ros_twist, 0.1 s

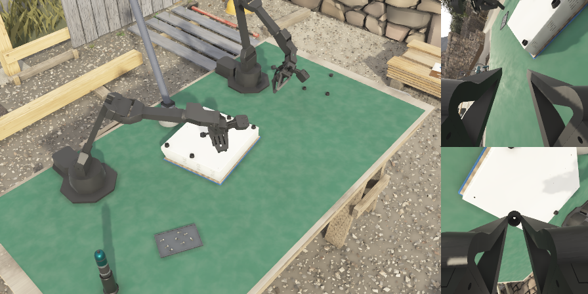R 387 -84 165, -29 38 -88, -76 47 45, 18. L 339 329 156, 32 -85 -42, -59 17 -79, 34. Camera 1256 -977 1271, -51 53 -67, 73 69 -1

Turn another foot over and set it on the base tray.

right_twist: {linear: {x: 0.039, y: -0.048, z: -0.061}, angular: {x: -0.99, y: -0.51, z: -0.37}}
right_gripper: {position: 0.013}
left_twist: {linear: {x: 0.006, y: 0.232, z: -0.050}, angular: {x: 0.54, y: 0.04, z: 0.37}}
left_gripper: {position: 0.034}
